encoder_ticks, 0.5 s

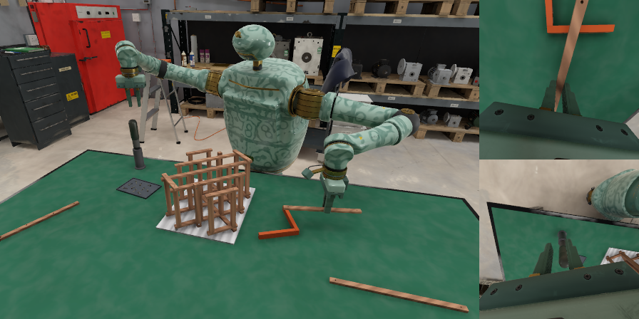R joints 127 77 -89 107 -134 143 -72, 438 -420 273, 0 0 -100, -74 67 0, 25. L joints 110 104 -104 131 116 -102 5, 326 447 83, 0 0 -100, -81 -59 0, 13. Torso joints 216. Base. Camera 1059 678 628, -69 -56 -47, -64 77 2
3495,2923,1031,3264,523,3679,1226,25,3299,3232,863,3533,3362,882,2106,13,216,0,0,2048

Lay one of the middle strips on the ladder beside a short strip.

3495,2923,1031,3264,523,3679,1226,25,3289,3169,918,3550,3420,839,2292,0,216,0,0,2048
